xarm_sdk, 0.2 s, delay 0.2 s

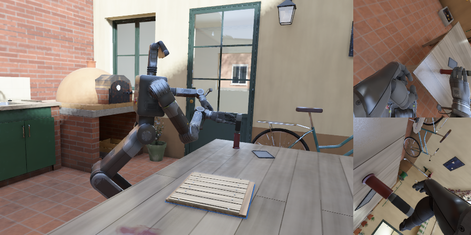R 540 -85 926, 43 -90 -10, 89 44 -15, 96, tips 15 -12 123, 21 106 124, 4 106 125, -13 107 121, -27 101 104. L 523 249 950, -32 -86 -38, -72 -4 69, 4, tips 17 -33 107, 18 -61 108, 6 -43 74, -10 -40 66, -21 -39 60. Base. Camera -264 -1702 1198, 26 96 -14, 97 -25 3
right.set_servo_cartesian([540.3, -85.4, 925.5, -125.1, 79.7, 170.7])
right.set_gripper_position(850)
right.move_thumb(14.8, -12.0, 122.7)
right.move_index(20.9, 106.0, 124.1)
right.move_middle(4.3, 106.4, 125.5)
right.move_ring(-12.5, 107.0, 121.4)
right.move_little(-27.4, 101.1, 103.9)
left.set_servo_cartesian([522.5, 248.7, 950.4, 119.0, -37.6, -39.2])
left.set_gripper_position(33)
left.move_thumb(17.0, -33.2, 106.6)
left.move_index(18.3, -61.0, 108.4)
left.move_middle(6.2, -43.0, 73.9)
left.move_ring(-10.0, -40.1, 65.8)
left.move_little(-21.5, -39.4, 59.7)
base.move(0.0, 0.0, 0.0)

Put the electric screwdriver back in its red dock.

finish()
